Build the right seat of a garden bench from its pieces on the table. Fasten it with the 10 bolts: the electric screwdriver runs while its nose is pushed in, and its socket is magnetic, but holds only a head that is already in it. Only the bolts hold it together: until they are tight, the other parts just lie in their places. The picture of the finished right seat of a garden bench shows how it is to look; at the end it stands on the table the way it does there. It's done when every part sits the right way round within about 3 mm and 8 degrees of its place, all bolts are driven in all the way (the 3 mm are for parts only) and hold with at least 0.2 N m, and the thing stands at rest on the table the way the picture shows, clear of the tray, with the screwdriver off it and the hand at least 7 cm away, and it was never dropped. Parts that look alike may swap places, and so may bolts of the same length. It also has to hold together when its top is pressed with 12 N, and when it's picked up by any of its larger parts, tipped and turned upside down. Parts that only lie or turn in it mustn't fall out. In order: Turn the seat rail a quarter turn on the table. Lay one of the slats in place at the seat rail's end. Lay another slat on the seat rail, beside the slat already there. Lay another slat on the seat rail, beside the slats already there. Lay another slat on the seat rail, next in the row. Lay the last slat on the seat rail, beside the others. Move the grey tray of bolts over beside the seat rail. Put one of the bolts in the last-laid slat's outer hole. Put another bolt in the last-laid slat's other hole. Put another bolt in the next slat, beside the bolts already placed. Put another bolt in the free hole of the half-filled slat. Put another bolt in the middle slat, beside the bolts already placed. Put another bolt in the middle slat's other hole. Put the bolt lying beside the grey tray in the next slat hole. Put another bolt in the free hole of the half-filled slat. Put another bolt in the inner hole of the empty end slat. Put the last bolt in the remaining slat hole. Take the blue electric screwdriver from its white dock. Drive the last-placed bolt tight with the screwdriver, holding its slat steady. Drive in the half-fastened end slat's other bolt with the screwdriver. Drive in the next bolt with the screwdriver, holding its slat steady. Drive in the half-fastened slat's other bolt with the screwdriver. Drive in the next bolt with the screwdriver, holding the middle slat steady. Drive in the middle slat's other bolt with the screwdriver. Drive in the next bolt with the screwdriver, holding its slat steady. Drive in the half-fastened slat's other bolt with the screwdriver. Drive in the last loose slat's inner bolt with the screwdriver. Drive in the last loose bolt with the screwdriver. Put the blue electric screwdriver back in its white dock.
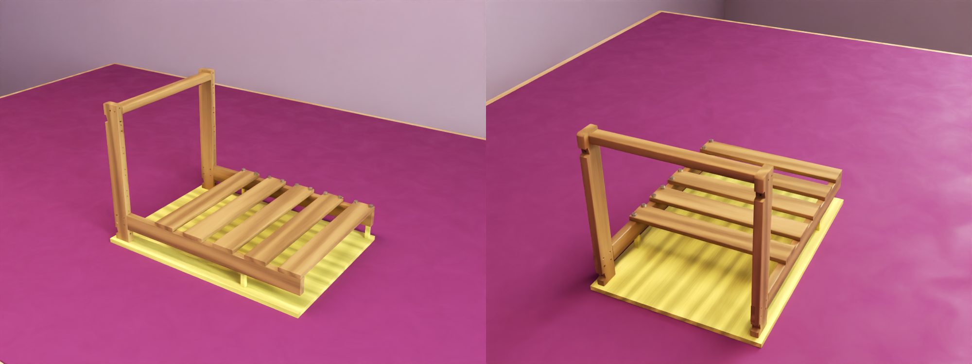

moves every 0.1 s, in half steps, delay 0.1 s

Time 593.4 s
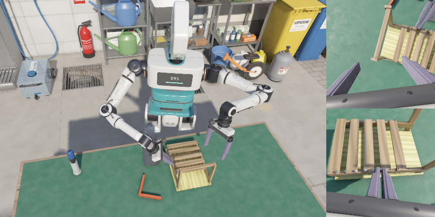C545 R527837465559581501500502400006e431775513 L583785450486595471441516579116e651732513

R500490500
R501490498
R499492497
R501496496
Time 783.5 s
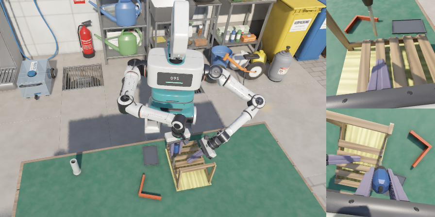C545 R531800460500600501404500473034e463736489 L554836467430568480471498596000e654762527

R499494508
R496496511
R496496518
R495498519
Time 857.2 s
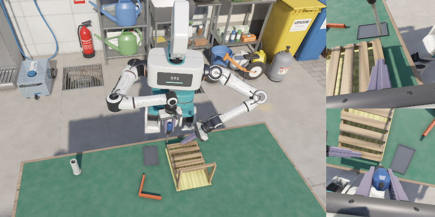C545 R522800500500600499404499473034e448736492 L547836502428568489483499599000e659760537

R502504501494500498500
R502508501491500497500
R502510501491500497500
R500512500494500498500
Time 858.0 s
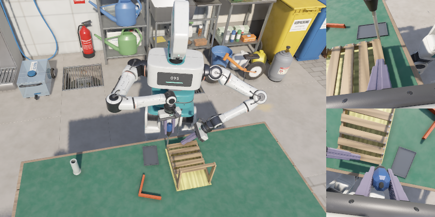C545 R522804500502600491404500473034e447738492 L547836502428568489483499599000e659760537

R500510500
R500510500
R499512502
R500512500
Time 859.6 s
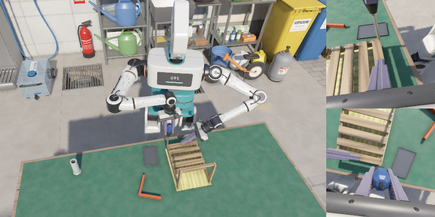C545 R522805500502600491404500473034e447739492 L547836502428568489483499599000e659760537

hold
R499518502
hold
hold
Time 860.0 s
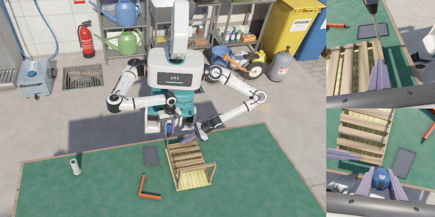C545 R522805500502600491404499473034e447739492 L547836502428568489483499599000e659760537

hold
hold
hold
hold
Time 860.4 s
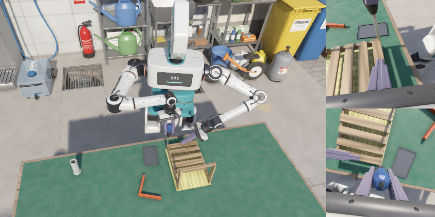C545 R522806500502600491404499473034e448739492 L547836502428568489483499599000e659760537

hold
hold
hold
hold
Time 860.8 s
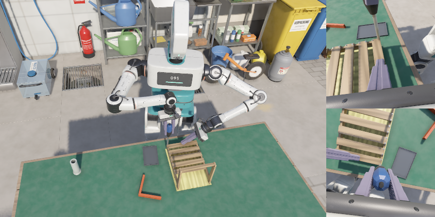C545 R522806500502600491404499473034e448739492 L547836502428568489483499599000e659760537

hold
hold
hold
hold
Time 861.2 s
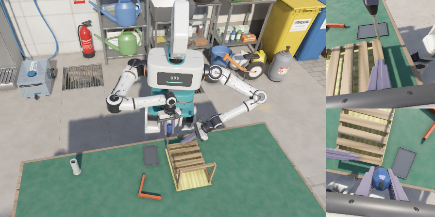C545 R522806500502600491404499473034e447739492 L547836502428568489483499599000e659760537

hold
hold
hold
hold
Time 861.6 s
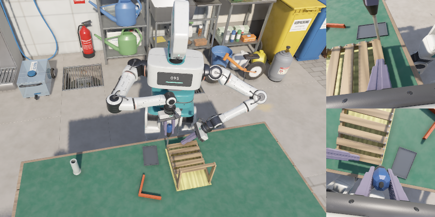C545 R522806500502600491404499473034e447739492 L547836502428568489483499599000e659760537

hold
hold
hold
hold
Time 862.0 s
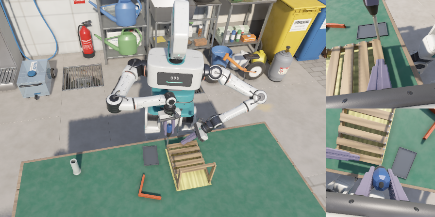C545 R522806500502600491404500473034e447739492 L547836502428568489483499599000e659760537

hold
hold
hold
hold
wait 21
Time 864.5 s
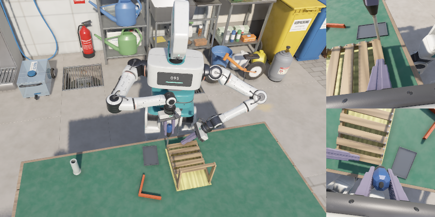C545 R522806500502600491404500473034e447739492 L547836502428568489483499599000e659760537

hold
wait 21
R499506502
R497494501
R500482500
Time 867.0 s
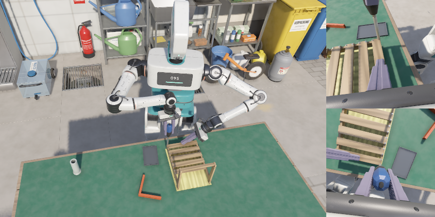C545 R522806500502600491404500473034e447739492 L547836502428568489483499599000e659760537

R500474500
R500468500
R500474500
R500484500
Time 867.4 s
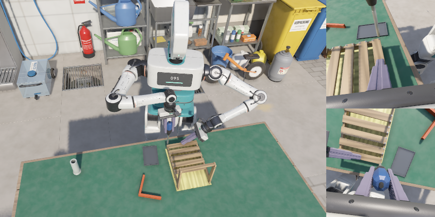C545 R522800500502600492404500473034e447737492 L547836502428568489483499599000e659760537

hold
hold
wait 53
R500496500
R500492500
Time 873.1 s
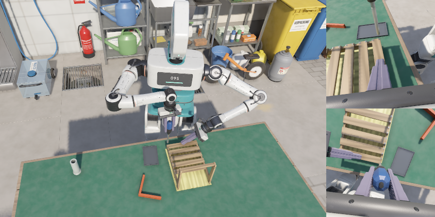C545 R522799500502600492404500473034e447735492 L547836502428568489483499599000e659760537

R500486500
R502480501
R503474499
R501470498
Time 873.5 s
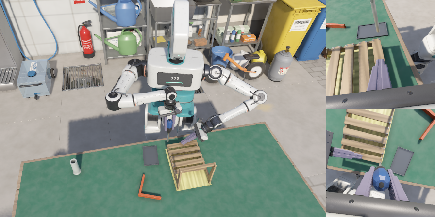C545 R523796501502600492404500473034e447734492 L547836502428568489483499599000e659760537

R496470499
R491472497500502500500
R478474490500506500500 L504506501
R461480486500510500500 L504500501
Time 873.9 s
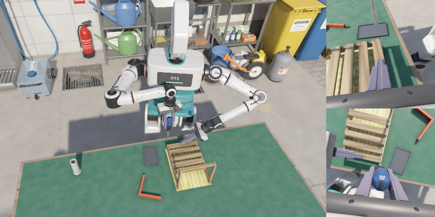C545 R521789500502600491404500474034e447731492 L547836502428568489483499599000e659760537

R437484479500514500500 L503488499
R420486475499518502500 L501474496501500498540
R410490472499522502500 L505462493503498499540
R407494468500522500500 L513452488507494498540
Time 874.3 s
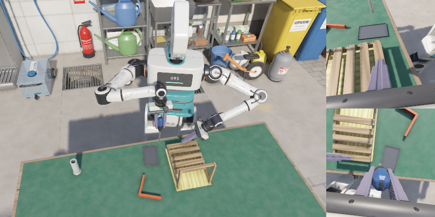C545 R506786495501600491401500486034e434730498 L547833502429569489483498599000e660758537

R403496467500522500500 L523444477511490498540
R403494469499522502500 L534438465516488497522
R404490471499524502500 L540434461518486496500
R406488472499524502500 L541432457521482495500
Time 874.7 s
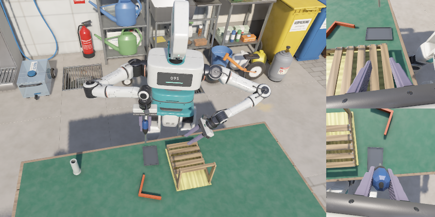C545 R485785488500600491400500503034e415731511 L554819496431572490475489596050e662751539

R407490470500522500500e452494561 L544434454523480496500
R407494470500522500500 L548434451523480496500
R407492470499522502500 L548434449521482495500
R407490470499522502500 L548434449522480493500
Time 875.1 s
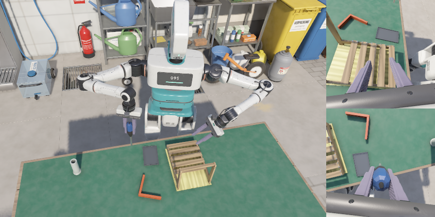C545 R464784482499600491402501521034e404731525 L564804486435576493460474588050e664744540

R404490471499524502500 L546436449520480492500
R399494474499524502500 L547438447519480494500
R399496474499522502500 L546440449519480494500
R402494471500522500500 L545442453520480492500
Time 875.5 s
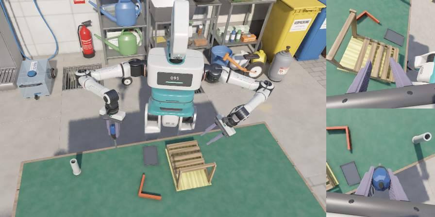C545 R442782475497600492407500538034e398732535 L575789474439579496446463576050e663741536

R405490470500522500500 L540450459517480494500
R405488470499522502500 L534458465515484495500
R404486471499522504500 L525468473510488495500
R404488471497524501500 L516478480506492496500
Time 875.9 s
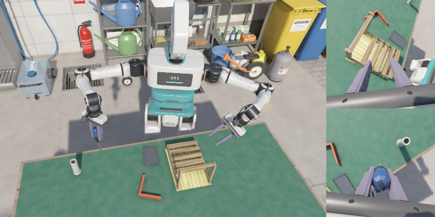C545 R421781468496600493415500553034e396732540 L583779466443582498435457562050e660740529

R406488472497524501500e501490496 L510490491
R408488471499522502500
R415492469499520502500
R421498471499520502500 L501500498
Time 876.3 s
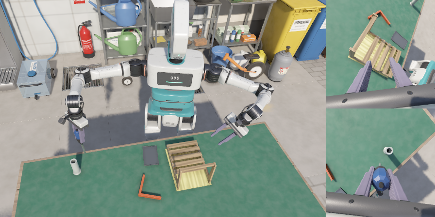C545 R400779462495600494426500567034e397731539 L585776464445583498433456560050e659740527

R435510474499518504500
R452522480497512503500
R473536486497506501500
R492550493 L499500502
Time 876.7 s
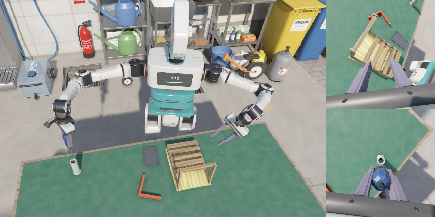C545 R386783457493600494434500575034e399731534 L585776464445583498433457560050e659740526

R501558498
R500558500
R500556500
R498558499
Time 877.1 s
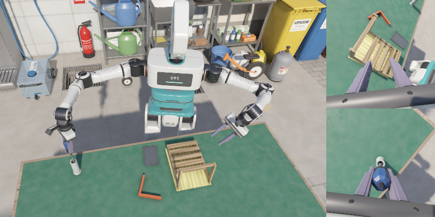C545 R386796457493600494435500576034e399735534 L585776464445583498433457560050e659740526

R500558500
R503554499
R503548499
R500542500
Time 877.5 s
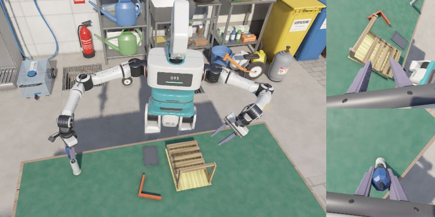C545 R386809457493600494435500576034e399739534 L585776464445583498433457560050e659740526

R498534499
R498524499
R499516502
R500510500
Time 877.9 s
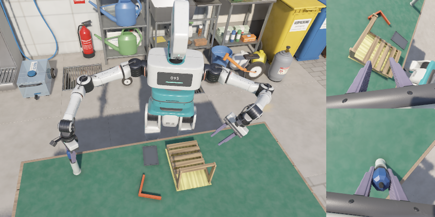C545 R385817456493600494435500576034e399741534 L585776464445583498433457560050e659740526

R500506500
R503504499
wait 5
R503506499500500500528
hold
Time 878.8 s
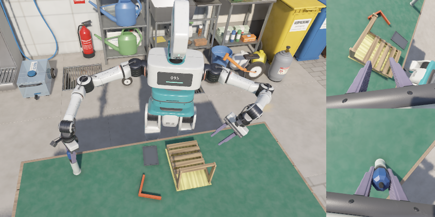C545 R385818457493600494435500576034e399742534 L585776464445583498433457560050e659740526

hold
hold
hold
hold
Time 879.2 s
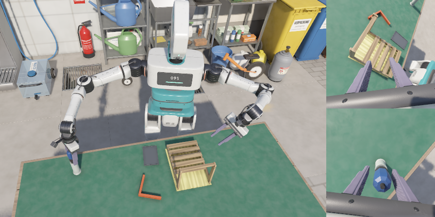C545 R386818456493600494435500576062e400742533 L585777464445583498433457560050e659740527

hold
hold
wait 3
R497492501
R497482501
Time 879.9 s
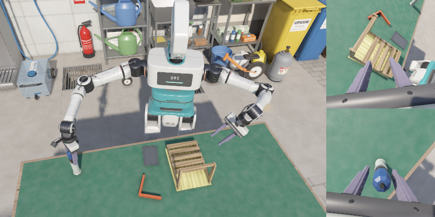C545 R385818456493600494435500576062e400742534 L585776464445583498433457560050e659740526

R500466500
R500450500
R499438502
R499434504e497474503
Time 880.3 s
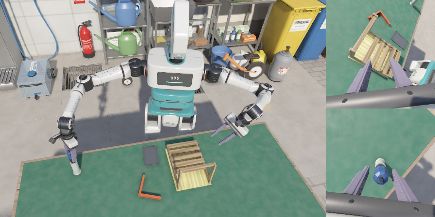C545 R385809457493600494435500576062e399740534 L585776464445583498433457560050e659740526

R499432502
R500434500
R503442497
R503450497
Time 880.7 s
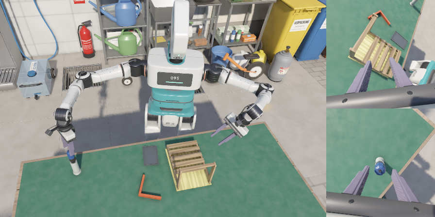C545 R385794457493600493435500576062e398735535 L585776464445583498433457560050e659740526

R501464498
R498478499
R498488499
hold
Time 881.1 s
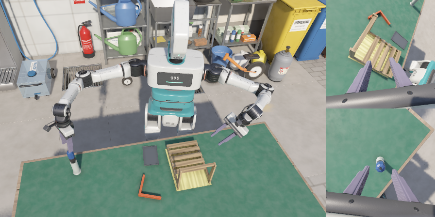C545 R385787456493600494435500576062e399733534 L585776464445583498433457560050e659740526

hold
hold
hold
hold
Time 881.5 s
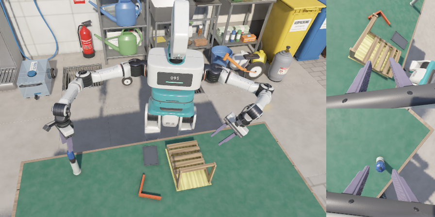C545 R385787457493600494435500576062e399732533 L585776464445583498433457560050e659740526

hold
hold
hold
hold
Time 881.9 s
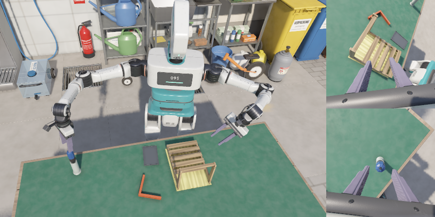C545 R385787457493600494435500576062e399732533 L585776464445583498433457560050e659740526

done
